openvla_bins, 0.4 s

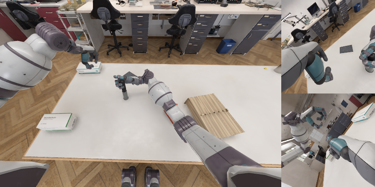R -146 -28 655, -48 71 -52, -88 -39 28, 0, tips 71 123 96, 32 71 110, 7 61 106. L -314 -192 633, 0 58 81, -23 79 -57, 14, tips 24 -34 133, 26 -83 135, 9 -54 92. Base. Camera 714, 0 -59 -81

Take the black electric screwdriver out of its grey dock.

126 129 127 126 126 130 0 134 126 129 128 125 126 128 126 126 128 128 128 128 128 128 29 128 128 128 128 128 128 128 128 128 128 128 128
